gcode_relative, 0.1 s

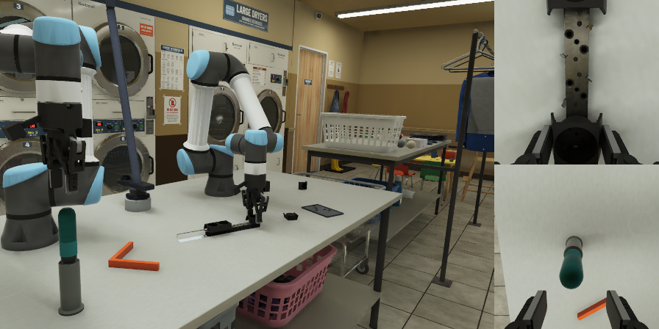R 491 -520 1032, 0 0 -100, -100 1 0, 56. L 464 150 804, 3 -1 -100, -95 32 -3, 45. Camera 1199 -854 1196, -60 78 -17, 79 62 4

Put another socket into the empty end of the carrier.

T2 G91 G1 X0.3 Y-0.8 Z-1.0 A0.0 B0.0 C0.0 S37.1
